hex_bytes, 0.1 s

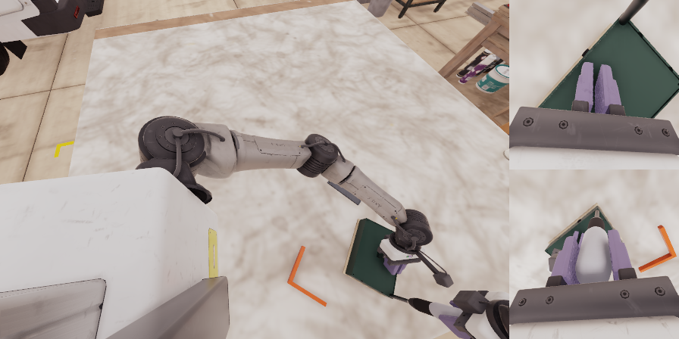R 429 454 -133, 11 98 -19, -83 -1 -56, 34. L 444 626 -52, 6 78 -62, -100 0 -10, 8. Base. Camera 1455, 0 91 42, 100 0 0

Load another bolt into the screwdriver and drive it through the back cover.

80D8037D5800800800DB4800800800800800800E7D800800800
